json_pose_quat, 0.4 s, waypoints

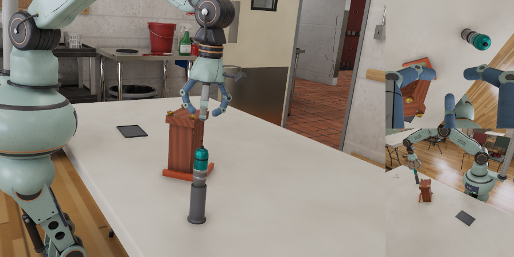R 303 -550 249, -2 5 -100, -100 9 3, 50, tips 0 -33 135, 29 16 135, -28 16 135. Base. Camera -193 -1315 494, 50 82 -29, 86 -51 6
{"arm": {"position": [0.303, -0.550, 0.249], "rotation": [0.008, -0.675, 0.737, 0.024], "gripper": 0.050, "thumb": [0.000, -0.033, 0.135], "index": [0.029, 0.016, 0.135], "middle": [-0.028, 0.016, 0.135]}, "base": [0.000, 0.000, 0.000]}

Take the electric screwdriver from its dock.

{"arm": {"position": [0.258, -0.620, 0.244], "rotation": [0.000, -0.702, 0.712, 0.002], "gripper": 0.066, "thumb": [0.000, -0.042, 0.144], "index": [0.035, 0.021, 0.143], "middle": [-0.035, 0.021, 0.144]}}
